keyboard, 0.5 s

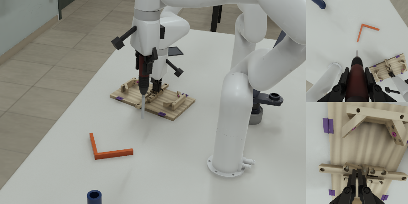R 50 833 1538, 1 100 1, -43 1 -90, 5. L -5 561 1166, -3 100 -2, -51 0 86, 34. Camera 896, 2 51 86, 100 -4 0

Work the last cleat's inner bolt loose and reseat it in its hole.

R> x5 L> x34
